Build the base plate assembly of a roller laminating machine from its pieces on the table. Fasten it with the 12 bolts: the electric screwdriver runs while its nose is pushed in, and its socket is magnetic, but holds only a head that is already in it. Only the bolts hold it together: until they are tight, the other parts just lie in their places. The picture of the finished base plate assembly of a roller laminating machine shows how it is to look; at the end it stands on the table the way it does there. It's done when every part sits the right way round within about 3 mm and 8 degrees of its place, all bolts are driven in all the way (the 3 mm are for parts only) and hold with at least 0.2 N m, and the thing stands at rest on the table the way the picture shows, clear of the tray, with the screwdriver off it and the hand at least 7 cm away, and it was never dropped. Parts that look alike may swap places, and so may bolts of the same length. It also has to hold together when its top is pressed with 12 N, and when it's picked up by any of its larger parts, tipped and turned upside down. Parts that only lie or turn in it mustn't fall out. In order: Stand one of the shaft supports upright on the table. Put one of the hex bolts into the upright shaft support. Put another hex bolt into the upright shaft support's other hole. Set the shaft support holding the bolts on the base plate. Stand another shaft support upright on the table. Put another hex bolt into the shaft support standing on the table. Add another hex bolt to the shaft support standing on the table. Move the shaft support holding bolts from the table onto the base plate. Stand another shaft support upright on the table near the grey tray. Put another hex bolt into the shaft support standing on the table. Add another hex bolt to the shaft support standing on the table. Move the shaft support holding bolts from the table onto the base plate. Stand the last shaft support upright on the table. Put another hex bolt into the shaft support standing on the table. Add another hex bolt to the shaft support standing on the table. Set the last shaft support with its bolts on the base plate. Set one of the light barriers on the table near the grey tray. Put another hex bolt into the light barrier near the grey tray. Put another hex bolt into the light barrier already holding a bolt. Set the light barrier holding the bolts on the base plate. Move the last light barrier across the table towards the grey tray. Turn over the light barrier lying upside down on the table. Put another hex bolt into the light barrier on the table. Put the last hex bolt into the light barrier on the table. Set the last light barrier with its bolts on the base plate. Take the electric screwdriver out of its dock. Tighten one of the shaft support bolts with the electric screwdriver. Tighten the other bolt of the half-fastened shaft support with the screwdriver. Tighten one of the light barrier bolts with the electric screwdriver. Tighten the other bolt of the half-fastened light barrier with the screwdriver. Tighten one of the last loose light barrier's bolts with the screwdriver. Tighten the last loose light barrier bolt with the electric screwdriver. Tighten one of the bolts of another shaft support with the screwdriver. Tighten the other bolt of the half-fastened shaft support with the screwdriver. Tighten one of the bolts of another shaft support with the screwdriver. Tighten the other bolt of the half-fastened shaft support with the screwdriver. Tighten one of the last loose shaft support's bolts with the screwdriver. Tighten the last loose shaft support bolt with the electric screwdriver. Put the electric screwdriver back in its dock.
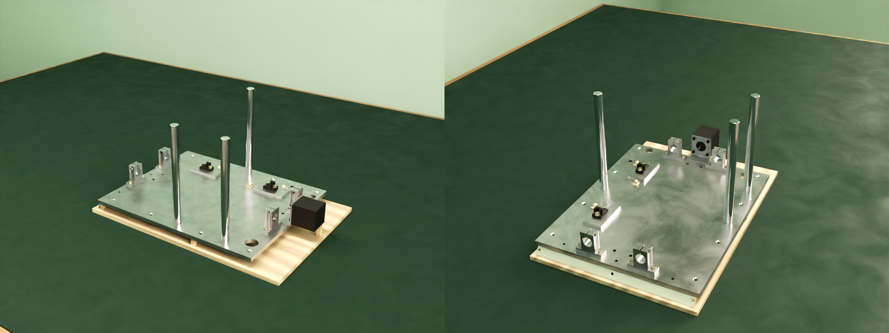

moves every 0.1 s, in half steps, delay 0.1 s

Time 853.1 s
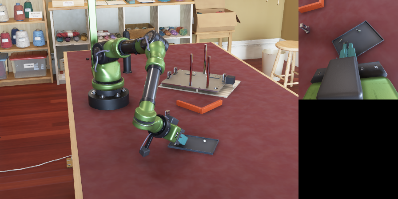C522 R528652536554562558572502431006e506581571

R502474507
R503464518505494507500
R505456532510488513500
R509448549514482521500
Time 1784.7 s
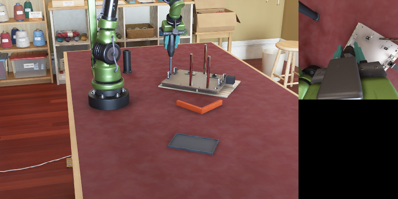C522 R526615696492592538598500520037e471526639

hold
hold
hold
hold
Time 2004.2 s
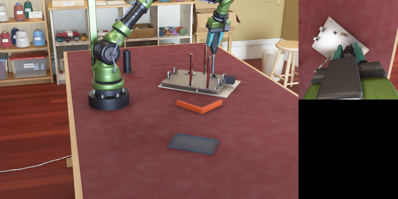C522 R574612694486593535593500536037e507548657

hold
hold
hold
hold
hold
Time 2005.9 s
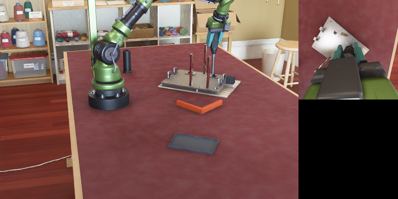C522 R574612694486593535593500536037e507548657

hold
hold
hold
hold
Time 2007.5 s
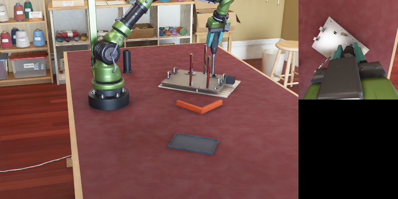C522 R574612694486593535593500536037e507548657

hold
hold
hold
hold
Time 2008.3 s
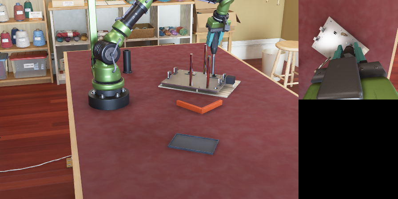C522 R574612694486593535593500536037e507548657

hold
hold
hold
hold
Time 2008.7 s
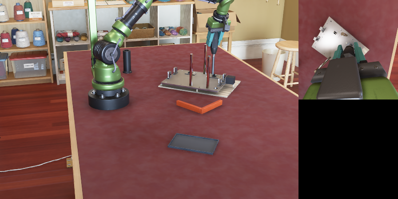C522 R574612694486593535593500536037e507548657

hold
hold
hold
hold
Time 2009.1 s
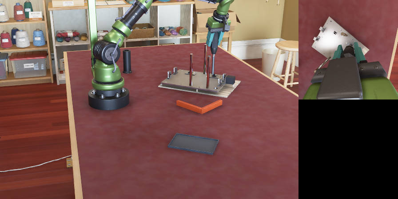C522 R574612694486593535593500536037e507548657

hold
hold
hold
hold
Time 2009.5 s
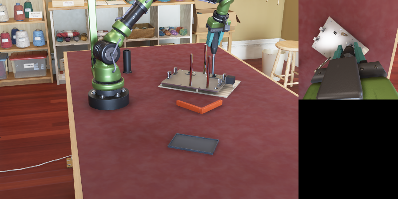C522 R574612694486593535593500536037e507548657

hold
hold
hold
hold
hold
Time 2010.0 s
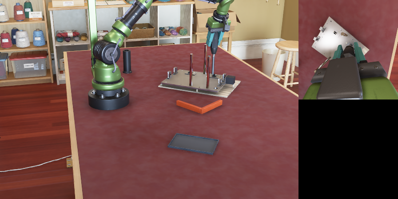C522 R574612694486593535593500536037e507548657

hold
hold
hold
hold
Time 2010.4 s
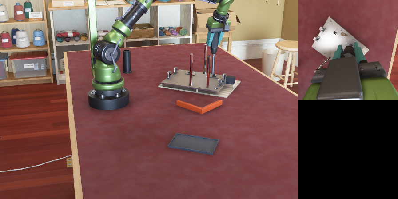C522 R574612694486593535593500536037e507548657

hold
hold
hold
hold
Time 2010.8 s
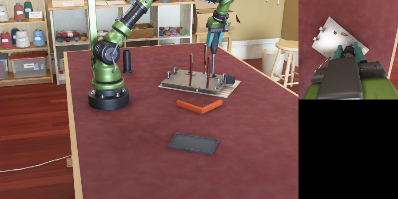C522 R574612694486593535593500536037e507548657

hold
hold
hold
hold
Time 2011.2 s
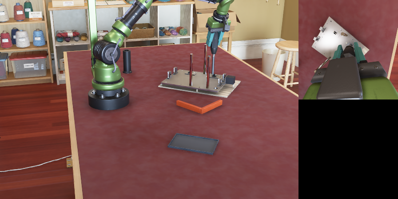C522 R574612694486593535593500536037e507548657

hold
hold
hold
hold
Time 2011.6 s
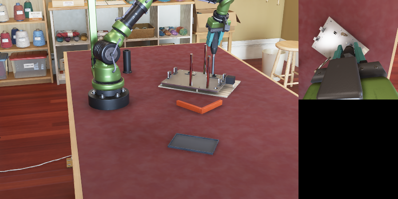C522 R574612694486593535593500536037e507548657

hold
hold
hold
hold
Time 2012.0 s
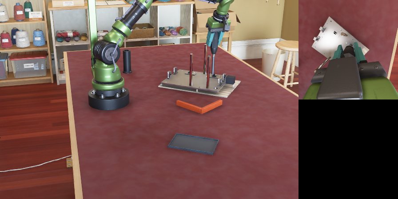C522 R574612694486593535593500536037e507548657

hold
hold
hold
hold
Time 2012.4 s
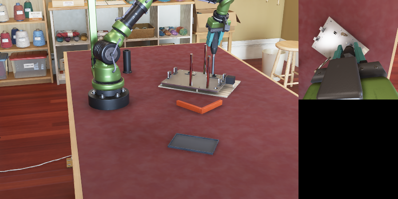C522 R574612694486593535593500536037e507548657

hold
hold
hold
hold
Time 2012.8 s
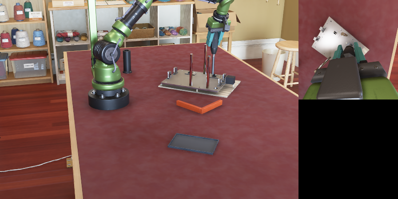C522 R574612694486593535593500536037e507548657

hold
hold
hold
hold
hold
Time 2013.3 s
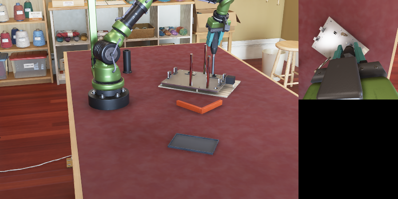C522 R574612694486593535593500536037e507548657

hold
hold
hold
hold
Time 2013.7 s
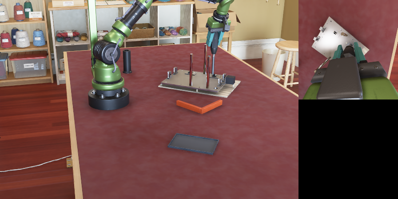C522 R574612694486593535593500536037e507548657

R500502500
R500506500
R500508500
R497508500
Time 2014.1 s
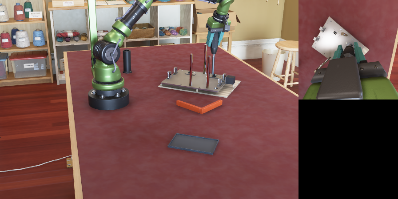C522 R574612694486593535593500536037e507548657

R497508500
hold
R500508500
hold
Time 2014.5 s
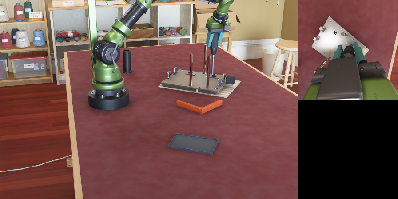C522 R574613694486593535593501536037e507548657

R500510500
hold
R500508500
hold
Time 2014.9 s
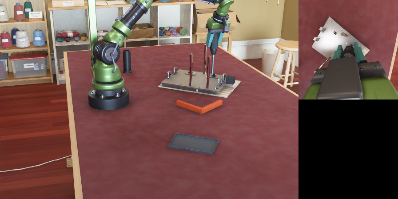C522 R574613694486593535593500536037e507548657

hold
hold
hold
hold
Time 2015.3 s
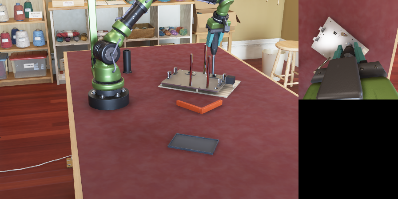C522 R574613694486593535593500536037e507548657

R500510500
hold
hold
hold
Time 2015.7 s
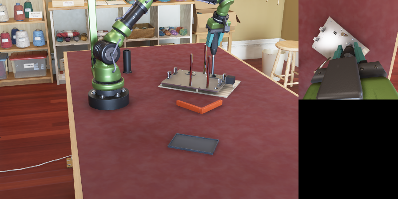C522 R574613694487593535593500536037e507548657

hold
hold
hold
hold
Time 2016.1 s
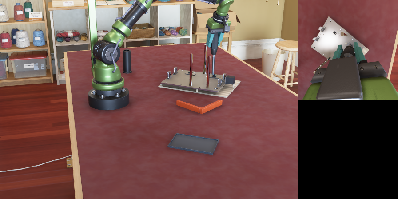C522 R574613694487593535593500536037e507548657

hold
R498510499
hold
hold
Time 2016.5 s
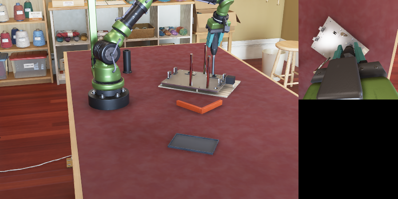C522 R574613694487593535593500536037e507548657

hold
hold
hold
hold
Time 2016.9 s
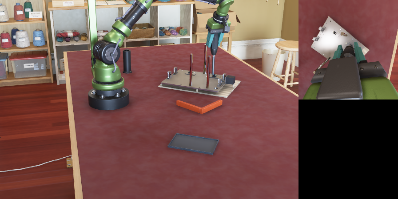C522 R574613694487593535593500536037e507548657

hold
R498510499
hold
hold
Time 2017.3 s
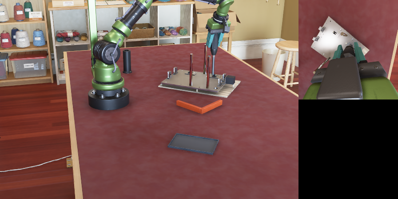C522 R574613694487593535593500536037e507548657

hold
hold
R498510499
hold
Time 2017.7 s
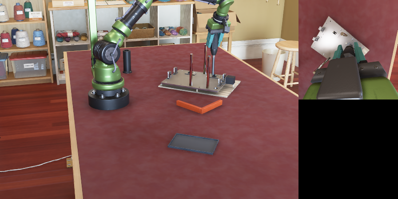C522 R574613694487593535593500536037e507548657

hold
hold
R497510500
hold
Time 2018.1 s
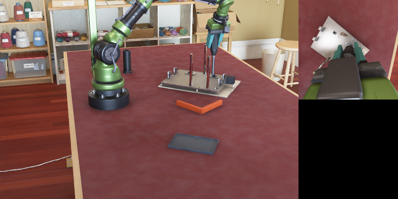C522 R574614694487593535593500536037e507548657

hold
R498510499
hold
hold
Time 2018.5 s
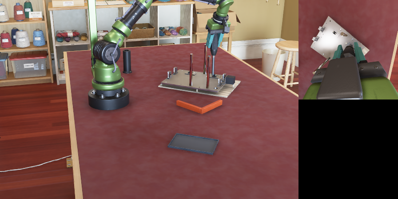C522 R574614694487593535593500536037e507548657

hold
hold
hold
hold
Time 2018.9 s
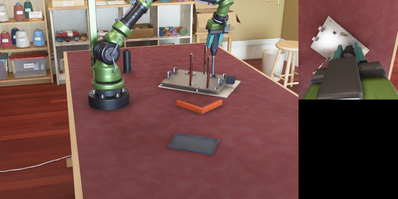C522 R574614694487593535593500536037e507548657

Re496508520
hold
hold
hold
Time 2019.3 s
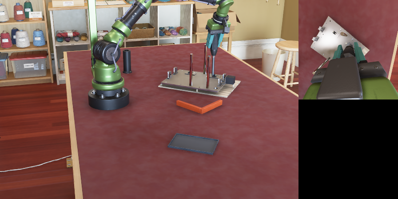C522 R574614694487593535593499536037e506549660

hold
hold
R500510500
hold
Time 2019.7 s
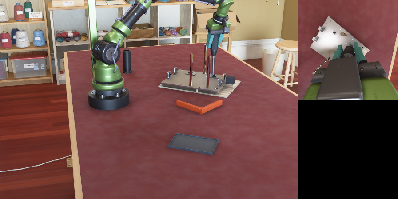C522 R574614694486593535593500536037e507549660

hold
hold
R497510500
hold
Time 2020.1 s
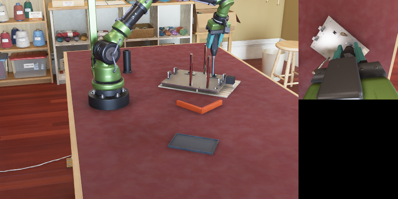C522 R574614694486593535593500537037e507549660

hold
hold
hold
hold
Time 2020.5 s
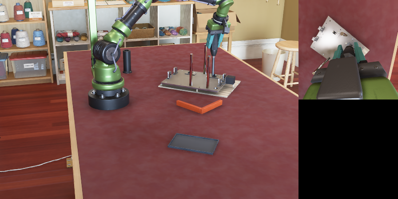C522 R574614694487593535593500536037e506549660

R498510499
hold
hold
hold
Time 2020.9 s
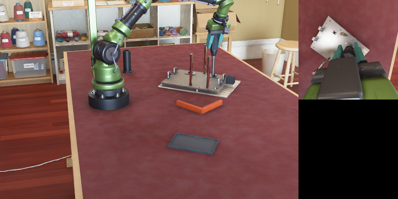C522 R574614694487593535593500536037e507549660

hold
hold
hold
hold
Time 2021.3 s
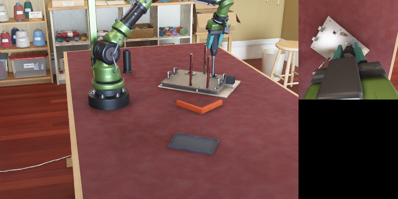C522 R574614694487593535593500536037e507549660

hold
hold
R500508500
R500504500
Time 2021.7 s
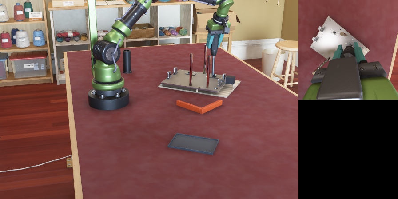C522 R574614694486593535593500536037e507549660

R498498499
R497490500
R500482500500504500500
R503470503499506502500
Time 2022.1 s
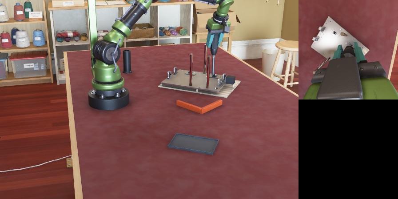C522 R574611694487593535594500535037e506549659

R507470504502510501500
R510478503502514501500
R513486503501518498500
R513492503500518497500
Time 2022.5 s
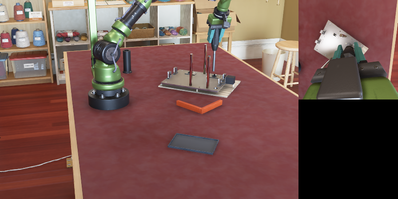C522 R576608695490592537597500526037e506548659

R507498504500514500500
R504502501500508500500
hold
hold
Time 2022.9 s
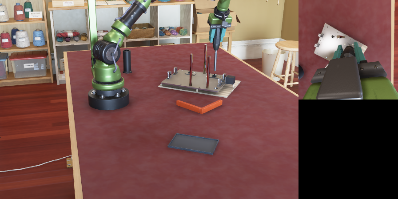C522 R578608695493592538598500519037e505548659

hold
hold
hold
hold
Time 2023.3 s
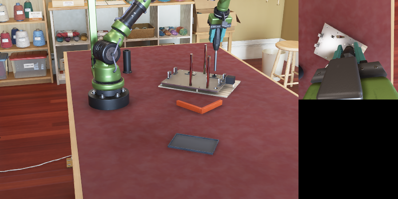C522 R578608695493592538598499519037e505548659

hold
R500498500
hold
hold
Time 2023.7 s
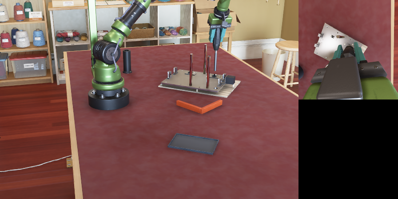C522 R578608695493592538598499520037e505548659

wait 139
R500500497
R501504496
R501506496
R502506494
R502506491
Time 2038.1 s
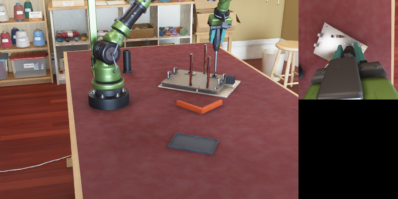C522 R578609695493592538598499520037e506548659

R502506491
R502504494
R501504496
R498504499
